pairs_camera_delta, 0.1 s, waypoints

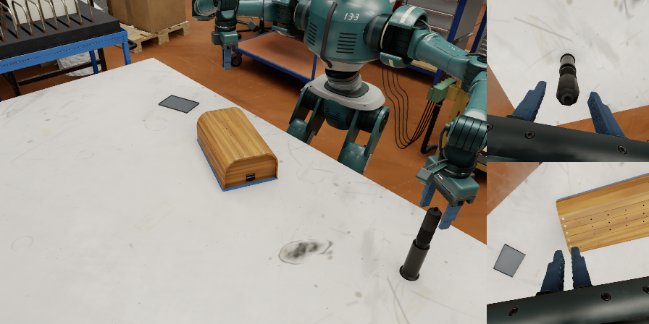R -57 -325 1328, -1 80 60, 32 57 -75, 12. L 425 112 880, -2 80 60, -22 -59 78, 62. Base. Camera 1586, 1 -80 -60

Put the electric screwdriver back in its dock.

R: position x=+0 y=+0 z=+0 rotation rx=-0.3 ry=+0.3 rz=-0.6 | L: position x=+0 y=-17 z=-14 rotation rx=-0.1 ry=-0.6 rz=-0.2 | base forward=+0 left=-1 turn_left=+0.0
